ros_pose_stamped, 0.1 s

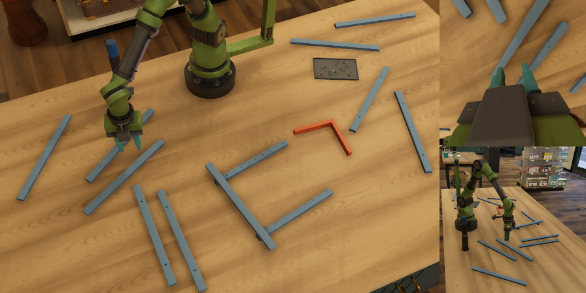R 217 -329 84, 1 0 -100, -30 -96 -1, 38. Camera 1026 -385 1171, -53 22 -82, 38 92 -1
pose: {position: {x: 0.2165, y: -0.3290, z: 0.0837}, orientation: {x: -0.989, y: 0.150, z: -0.004, w: 0.002}}
gripper: {position: 0.0383}

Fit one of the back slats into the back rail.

pose: {position: {x: 0.1794, y: -0.3601, z: 0.0825}, orientation: {x: -0.983, y: 0.184, z: -0.001, w: 0.001}}
